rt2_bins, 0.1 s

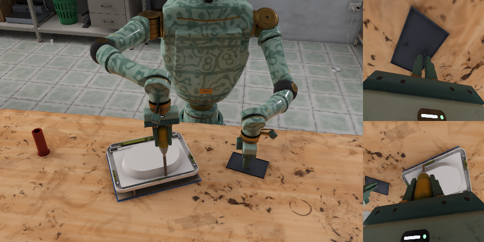R 599 -195 203, 15 4 -99, 9 -100 -3, 33. L 540 114 33, 0 0 -100, 99 -15 0, 9. Base. Camera 1461 -178 937, -80 4 -60, 5 100 0

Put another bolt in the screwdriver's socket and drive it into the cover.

0 128 128 127 128 128 128 255 128 128 128 128 128 128 233 128 128 128
